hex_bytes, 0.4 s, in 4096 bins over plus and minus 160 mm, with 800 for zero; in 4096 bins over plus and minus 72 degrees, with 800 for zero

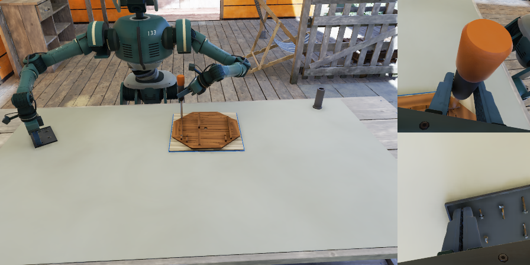R -728 778 1112, 1 100 0, -56 0 83, 2. L -90 634 1285, -78 58 25, 30 0 95, 29. Base. Camera 793, -1 55 83, 100 1 0

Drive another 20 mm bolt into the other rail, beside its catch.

800800800800800800FFF81A803822800800800FFF800800800
